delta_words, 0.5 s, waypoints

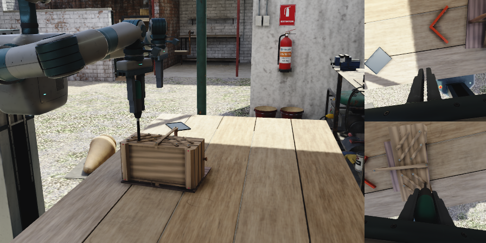R -160 291 1245, 0 100 0, -55 0 -83, 32. L -108 286 1685, -1 100 1, -24 0 -97, 7. Base. Camera 1329, 0 26 96, 100 2 0

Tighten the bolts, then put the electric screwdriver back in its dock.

R right 7 up 24 away 18 tipaway 0 close 10 L near 1 open 1 B500500500
